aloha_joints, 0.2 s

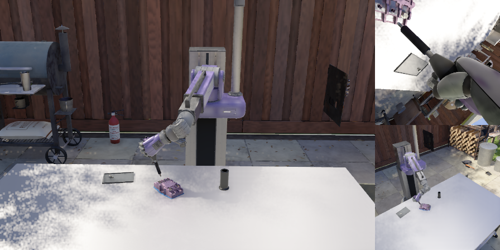R joints 12 81 124 -58 -83 -8, 567 -303 171, -70 -64 -31, 69 -52 -50, 0, tips 37 65 102, 19 31 76, 6 29 74, -8 25 70, -21 27 71. Torso joints 655. Base. Camera 2134 -53 877, -94 -3 -35, -3 100 0
[0.212, 1.415, 0.124, -1.004, -1.454, -0.142, 0.00, 0.037, 0.065, 0.102, 0.019, 0.031, 0.076, 0.006, 0.029, 0.074, -0.008, 0.025, 0.070, -0.021, 0.027, 0.071, 0.655, 0.000, 0.000, 0.000]

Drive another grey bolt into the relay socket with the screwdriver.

[0.130, 1.399, 0.133, -1.105, -1.576, -0.110, 0.00, 0.034, 0.073, 0.097, 0.019, 0.031, 0.056, 0.005, 0.029, 0.070, -0.008, 0.028, 0.051, -0.017, 0.027, 0.052, 0.655, 0.000, 0.000, 0.000]
